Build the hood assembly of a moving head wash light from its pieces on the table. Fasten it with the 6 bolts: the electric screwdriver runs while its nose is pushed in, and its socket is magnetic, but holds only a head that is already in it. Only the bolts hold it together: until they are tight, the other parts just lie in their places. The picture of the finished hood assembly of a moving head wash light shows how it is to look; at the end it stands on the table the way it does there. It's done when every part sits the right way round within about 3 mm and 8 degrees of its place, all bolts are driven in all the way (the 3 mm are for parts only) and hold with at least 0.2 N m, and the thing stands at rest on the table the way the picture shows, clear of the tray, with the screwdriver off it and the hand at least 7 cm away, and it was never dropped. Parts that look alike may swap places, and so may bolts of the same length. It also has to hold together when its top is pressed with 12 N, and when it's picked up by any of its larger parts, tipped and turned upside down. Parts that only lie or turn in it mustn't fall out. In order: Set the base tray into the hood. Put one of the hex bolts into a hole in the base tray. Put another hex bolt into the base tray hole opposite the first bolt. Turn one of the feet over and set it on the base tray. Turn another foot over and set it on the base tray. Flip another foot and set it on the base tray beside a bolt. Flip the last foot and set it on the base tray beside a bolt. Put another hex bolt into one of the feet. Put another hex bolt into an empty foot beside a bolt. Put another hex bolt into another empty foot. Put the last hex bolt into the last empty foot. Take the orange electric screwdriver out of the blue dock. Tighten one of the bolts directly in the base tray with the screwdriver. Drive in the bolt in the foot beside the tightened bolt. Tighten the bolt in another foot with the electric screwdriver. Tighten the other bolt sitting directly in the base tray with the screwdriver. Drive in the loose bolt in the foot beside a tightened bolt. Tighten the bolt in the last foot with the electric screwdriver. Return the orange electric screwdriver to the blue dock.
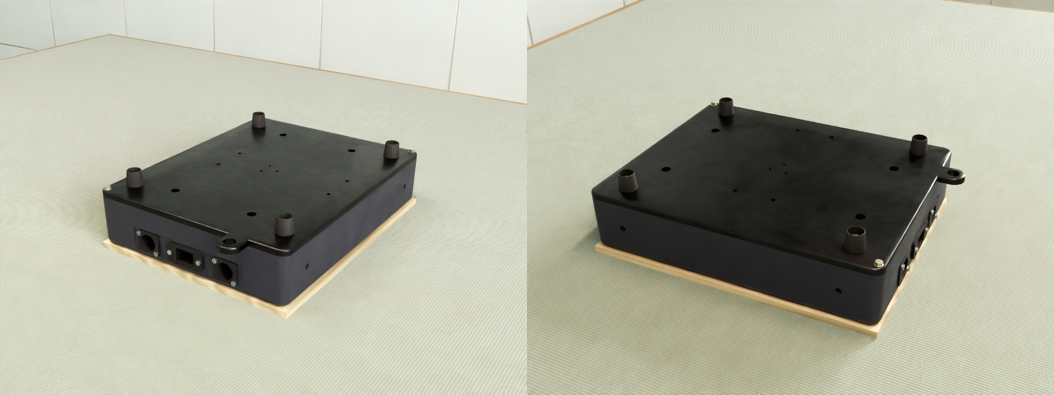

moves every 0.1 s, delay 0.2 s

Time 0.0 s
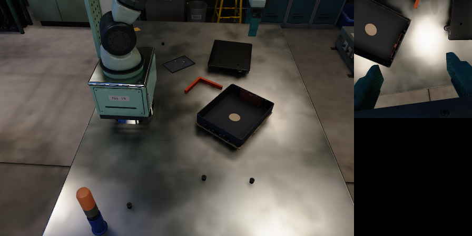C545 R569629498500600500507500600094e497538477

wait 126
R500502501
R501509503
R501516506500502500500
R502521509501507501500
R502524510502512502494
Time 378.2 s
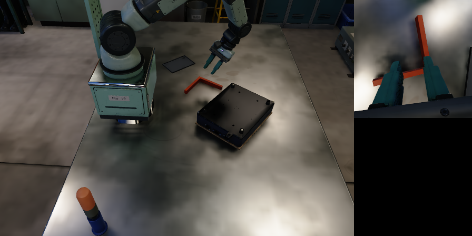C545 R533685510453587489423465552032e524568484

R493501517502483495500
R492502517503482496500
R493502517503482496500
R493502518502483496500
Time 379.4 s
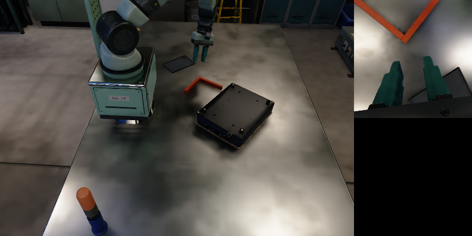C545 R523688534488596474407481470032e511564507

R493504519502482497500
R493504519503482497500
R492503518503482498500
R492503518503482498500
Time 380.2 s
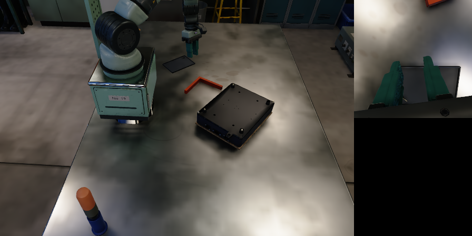C545 R517691551509598482437491423032e503565518

R493505519503482498500
R493506519503482498500
R492508521502482498500
R492511524502482499500
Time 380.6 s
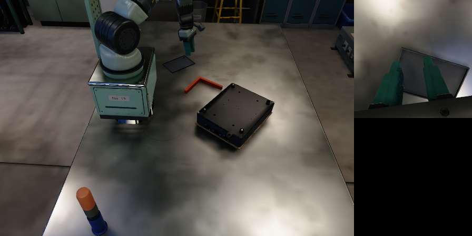C545 R514692558515598488457496410032e500566521

R491515523502485499500
R494520516502491499500
R497521510501496499500
R499516503
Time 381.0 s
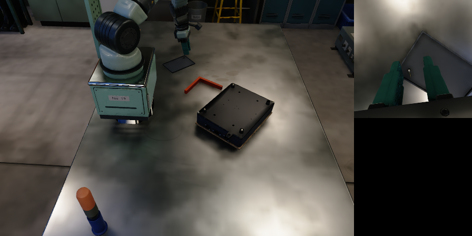C545 R510697568520598495482499402032e498571527

R500510501
hold
hold
hold
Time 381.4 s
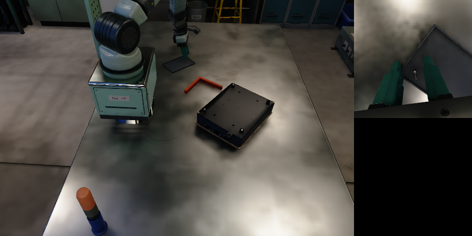C545 R510705571521598497485500401032e497577531

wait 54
R500501500500501500495
R500502499500503500500
R500503498500505500500
R500504499501503500495
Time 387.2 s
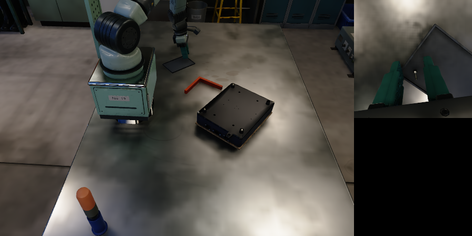C545 R510705571521598496484500401032e497577532

R500504500
R500503500500500500495
R500502500
R500502500500500500495
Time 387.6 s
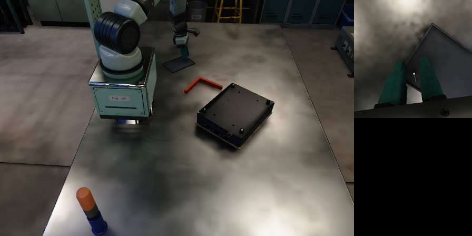C545 R510707570520598496480500402018e497578532

R500502500
R500502500
R500503500
R500500500
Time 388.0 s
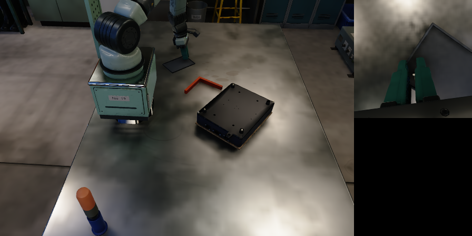C545 R510707570520598496480500402013e497579533

hold
R500500500500500500503
R500500500500500500503
R500500501500500500497
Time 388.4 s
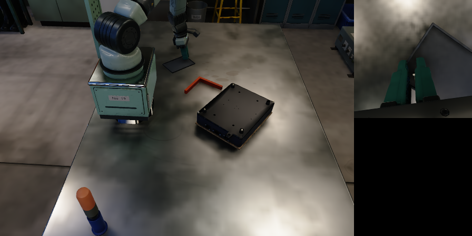C545 R510707570520598496480500402013e497579533

hold
hold
R500500500500500500497
hold
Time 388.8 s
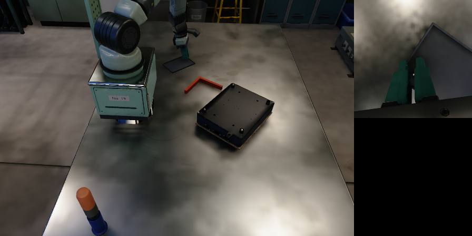C545 R510707570521598496480500402011e497579533

R500500499500500500497
hold
hold
hold
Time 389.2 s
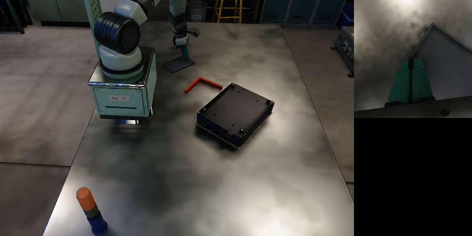C545 R510707570520598496480500402006e497579533

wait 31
R500499500
R500494500
R501486499
R504476496499501499500
R508470489496503497500
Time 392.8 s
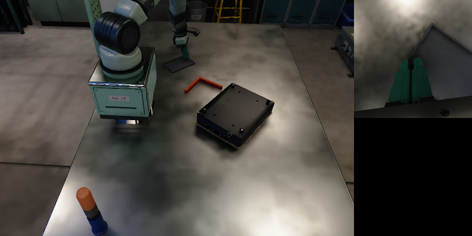C545 R510704570521598496480500402006e497576531

R517469480493507494500
R524472471491509492500
R528477467489510491500
R530481465488511491500
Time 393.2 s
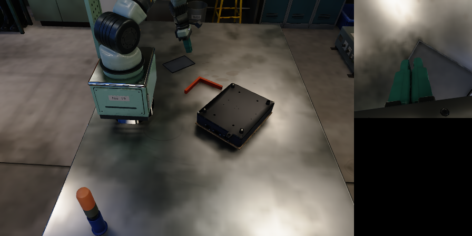C545 R517691562528595486472494404006e495567526

R529485463488511491500
R530487462489511490500
R529489461489511490500
R529490461488510491500
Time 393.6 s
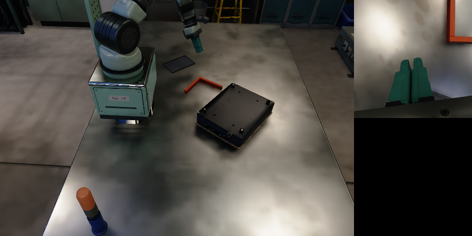C545 R528685548535588467457484411006e495565525

R529492461488510491500
R529493461489511490500
R529495462489510490500
R530496461488510490500
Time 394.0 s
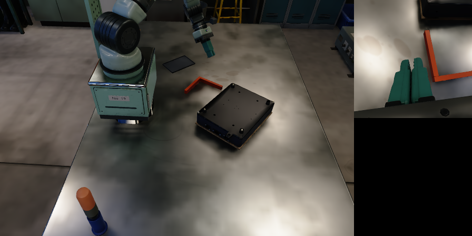C545 R542680529540573445438477425006e497567525

R529496463489510491500
R530496462489511491500
R530497461489511490500
R529498461488510490500
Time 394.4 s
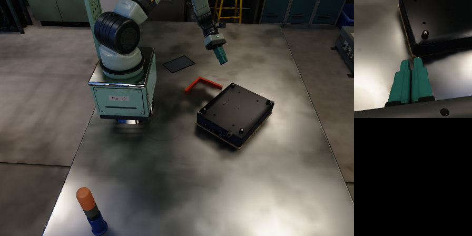C545 R554679514539559429426475438006e501573526

R528498462488510490500
R527497464489510490500
R527497464489510491500
R527498464489510491500
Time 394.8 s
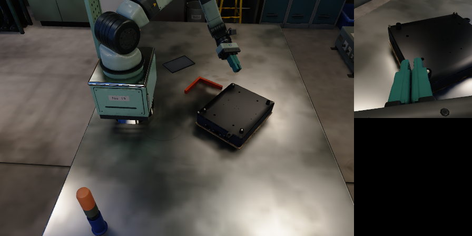C545 R566678497534539415413477455006e508584526

R526497464489510491500
R525497465489510491500
R525497465489510490500
R526497465489510490500
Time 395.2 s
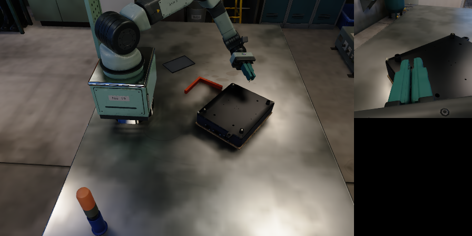C545 R578676481523520405405484473006e516598522

R524500468490508492500
R522505470492507494500
R516512479496504496500
R510516486498501498500
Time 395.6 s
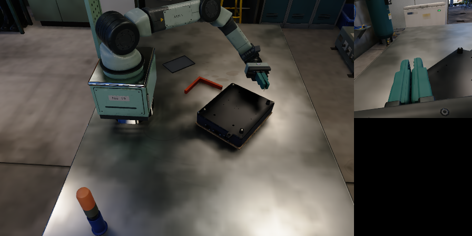C545 R590676465509502400401494491006e526620511

R505514493
R501509498
R500505500
hold
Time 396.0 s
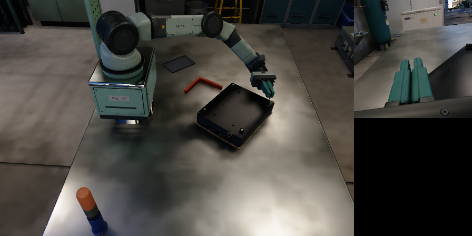C545 R593682461508500400400496492006e527629507

hold
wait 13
R500501500
R500503500500500501500
R500504500
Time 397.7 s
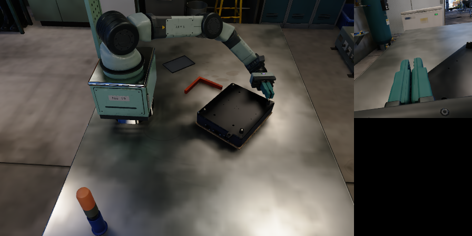C545 R593683461509500400400496492006e527630507

R500503500
R500503500
R500502500
R500501500
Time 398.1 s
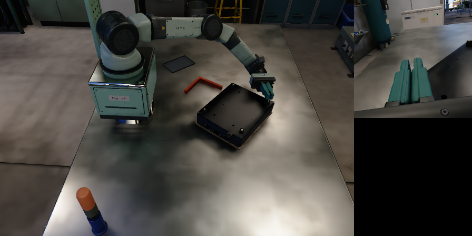C545 R593684461508500400400495492006e527631506

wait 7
R500501500
R500501500500500501500
R500501500
R500502500
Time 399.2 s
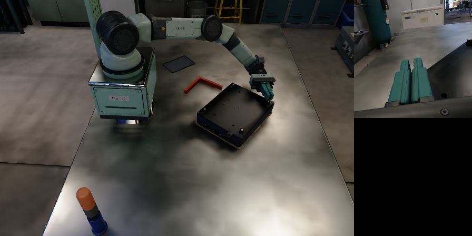C545 R593685461508500400401494492006e527632506

hold
R500502500
R500502500
R500502500
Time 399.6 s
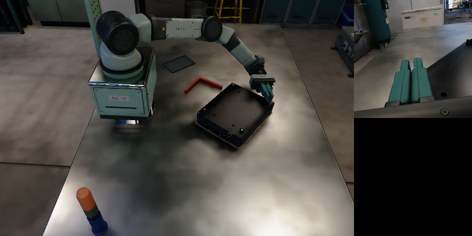C545 R593685461508500400401494492006e527633506

R500502500
R500502500
hold
hold
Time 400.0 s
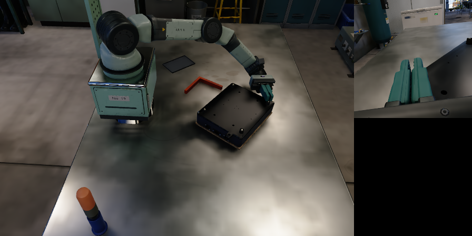C545 R593686461508500400401494492006e527634505

hold
hold
hold
hold
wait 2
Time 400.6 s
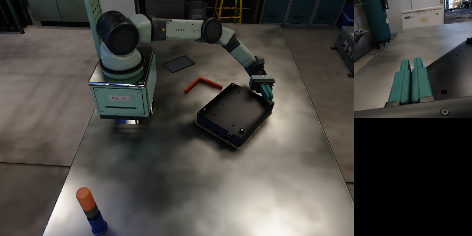C545 R593686461508500400401494492006e527634505

hold
hold
hold
R500500500500500499500
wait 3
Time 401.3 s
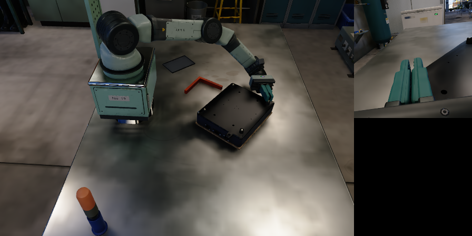C545 R593686461508500400400495492006e527634505

hold
hold
Re498501503
hold
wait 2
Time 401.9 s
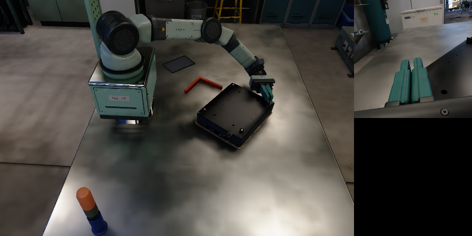C545 R593686461509500400400495491006e526634506

hold
R500500500500500500520
hold
hold
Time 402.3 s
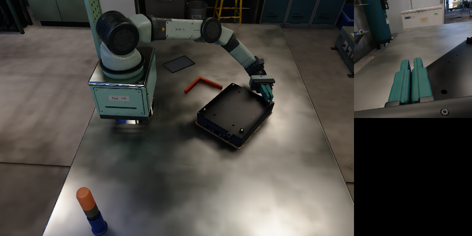C545 R593686461509500400400495492006e526634506

hold
hold
hold
hold
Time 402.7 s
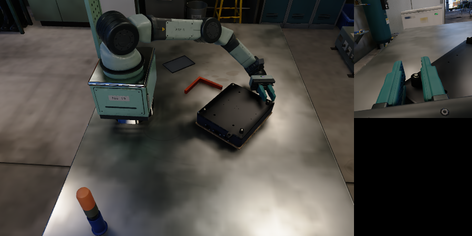C545 R593686461509500400400495491026e526634506

hold
hold
hold
hold
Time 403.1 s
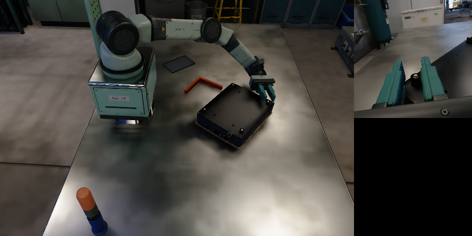C545 R593686461509500400400495491026e526634506

hold
hold
hold
hold
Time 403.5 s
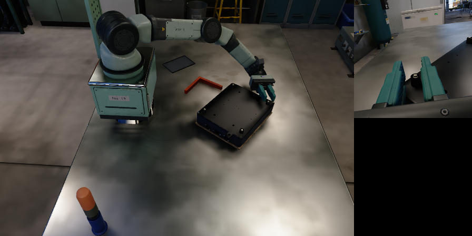C545 R593686461509500400400495491026e526634506

hold
hold
hold
hold
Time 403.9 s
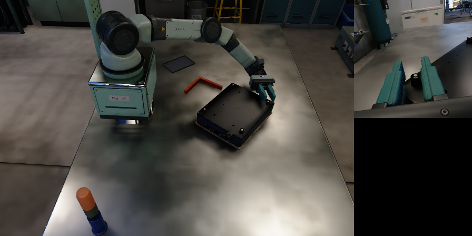C545 R593686461509500400400495491026e526634506

hold
hold
hold
hold
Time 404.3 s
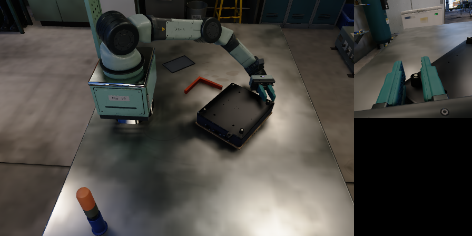C545 R593686461509500400400495491026e526634506

hold
hold
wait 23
R500495500
R499489499
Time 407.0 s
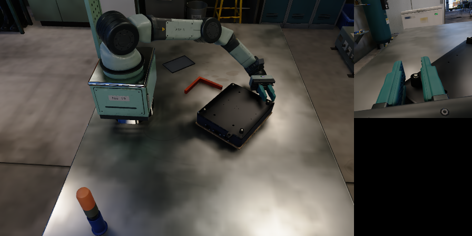C545 R593686461509500400400495491026e526634506

R496480497501501500500
R491474493502502501509
R480474485504505500500
R468477476507508500518
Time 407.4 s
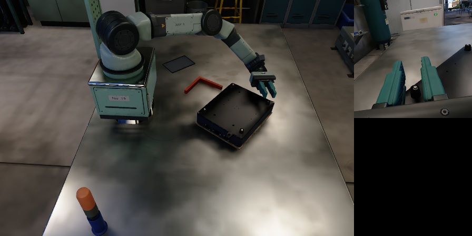C545 R591678459507501400400495493026e527623509

R461481470510511500500
R458486468512513499527
R458488467512514498500
R460490466511514498515
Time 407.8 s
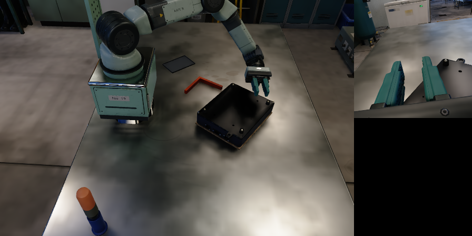C545 R575670447493515401400496507043e526599508

R461491465512514498500
R463492467512514497500
R463492467511514496500
R464493468511514496500
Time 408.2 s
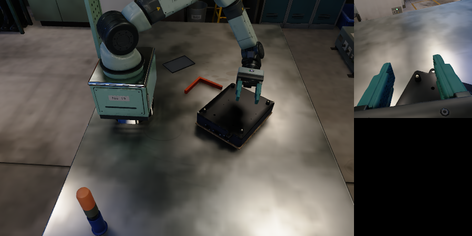C545 R560666434476530408403496524058e526585500

R463492466511514495500
R465491466511513495500
R466491464511513495500
R467491463510514494500
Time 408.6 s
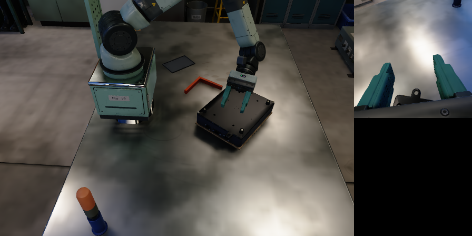C545 R541662417460549423411497545058e523566483

R468492464509514493500
R467492464509513492500
R465492463509513492500
R466492465509513492500
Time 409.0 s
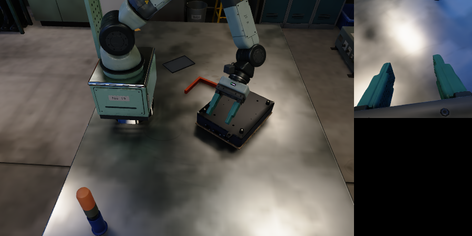C545 R529659403452562438420498560058e519557470

R465493466509513492500
R465494468508513491500
R462494469507513491500
R462493472506513491500
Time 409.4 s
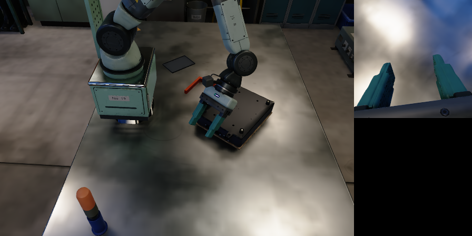C545 R513656388450575457433498575058e510548453

R460492474506513490500
R459492475506513489500
R460493476505513489500
R460494477505514490500
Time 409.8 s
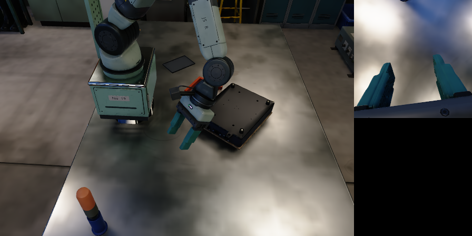C545 R496653376456586475450499586058e498541439

R462495477504513490500
R461495475503513489500
R461495474503513489500
R462495474503513489500
